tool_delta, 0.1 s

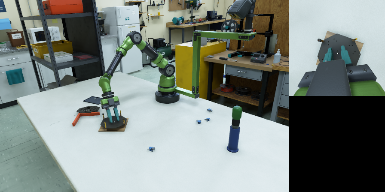R -202 550 1008, 20 88 -42, -91 0 -41, 28. Camera 590, -2 38 92, 100 6 0

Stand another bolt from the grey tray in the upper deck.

R501500493500487500500
